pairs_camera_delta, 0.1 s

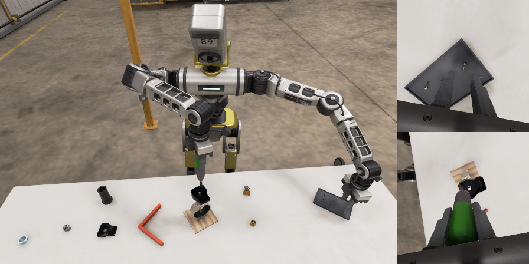R 8 104 817, 2 76 65, 31 61 -73, 30. L 631 297 1000, 2 76 65, 3 65 -76, 26. Base. Camera 944, -3 -76 -65

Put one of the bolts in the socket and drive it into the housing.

R: position x=+0 y=+3 z=+2 rotation rx=+0.2 ry=+0.1 rz=-0.1 grip=-29 | L: position x=+0 y=+0 z=+0
